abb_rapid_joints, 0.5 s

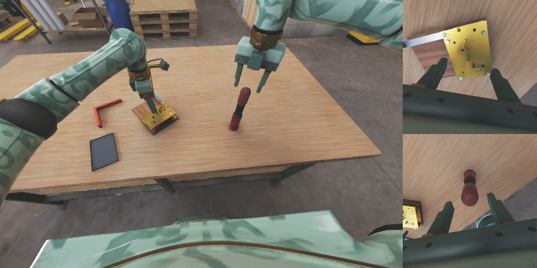R joints 114 39 -94 97 -117 113 51, 524 -188 231, 0 0 -100, -50 -87 0, 62. L joints 84 24 -68 75 114 -123 11, 594 156 116, 0 0 -100, -98 -20 0, 80. Torso joints 249. Base. Camera 174 -6 510, 54 -5 -84, -9 -100 0
T_ROB_R: MoveAbsJ [114.4,39.2,-94.4,97.3,-116.6,112.9,50.8], vmax, fine, tool0;
T_ROB_R: g_MoveTo 62.0;
T_ROB_L: MoveAbsJ [84.1,24.1,-68.3,75.1,113.6,-123.2,10.8], vmax, fine, tool0;
T_ROB_L: g_MoveTo 79.9;
Set_torso [249.3];
Set_base [0.0,0.0,0.0];

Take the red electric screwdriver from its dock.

T_ROB_R: MoveAbsJ [107.6,39.9,-95.1,98.8,-119.4,106.8,54.6], vmax, fine, tool0;
